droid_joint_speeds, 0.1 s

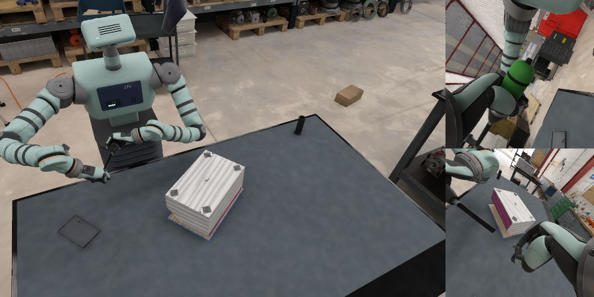R joints 71 59 -42 89 136 -94 6, 514 -168 297, -19 7 -98, 36 93 -1, 0, tips 15 35 90, 16 45 91, 6 38 52. L joints 43 20 -38 121 99 -67 -24, 319 -107 257, 6 -65 -76, 34 72 -60, 0, tips 12 -34 103, 17 -39 104, 4 -37 101. Torso joints 248. Base. Camera 1314 -112 1151, -64 34 -69, 42 90 5

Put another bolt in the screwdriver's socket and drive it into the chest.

[-0.09, 0.12, 0.03, 0.39, -0.07, 0.15, 0.18, 1.00, 0.000, 0.000, 0.000, 0.000, 0.000, 0.000, 0.000, 0.000, 0.000, 0.00, 0.00, 0.00, 0.00, 0.00, 0.00, 0.00, 1.00, 0.000, 0.000, 0.000, 0.000, 0.000, 0.000, 0.000, 0.000, 0.000, 0.000, 0.000, 0.000, 0.00]
